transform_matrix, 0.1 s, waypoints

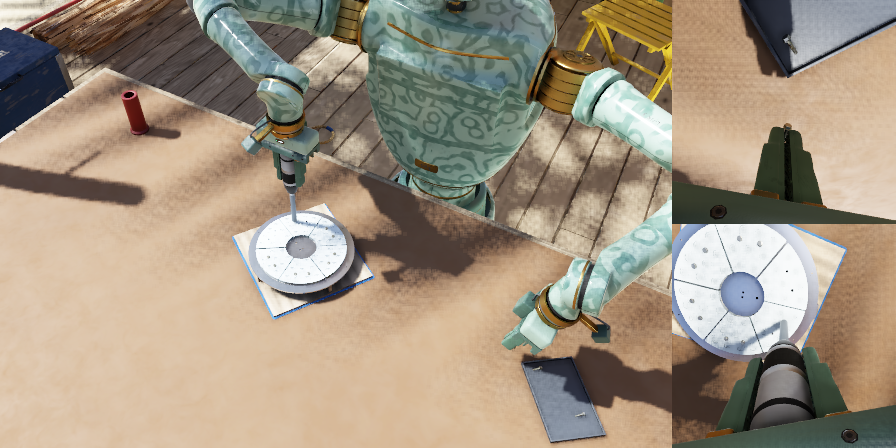R 478 -164 173, 0 0 -100, 1 -100 0, 33. L 534 333 58, 6 -33 -94, 99 -7 9, 2. Base. Camera 1157 340 976, -57 -34 -75, -51 86 0
right matrix: 1.000 0.008 0.000 0.478 0.008 -1.000 0.003 -0.164 0.000 -0.003 -1.000 0.173; gripper: 0.033
left matrix: 0.091 0.994 0.059 0.534 0.942 -0.067 -0.329 0.333 -0.323 0.086 -0.943 0.058; gripper: 0.002
base: 0.000 0.000 0.000

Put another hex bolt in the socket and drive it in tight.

right matrix: 1.000 0.007 0.000 0.477 0.007 -1.000 0.005 -0.165 0.000 -0.005 -1.000 0.169; gripper: 0.023
left matrix: 0.248 0.965 0.085 0.530 0.900 -0.197 -0.389 0.320 -0.358 0.173 -0.917 0.060; gripper: 0.005
base: 0.000 0.001 0.000
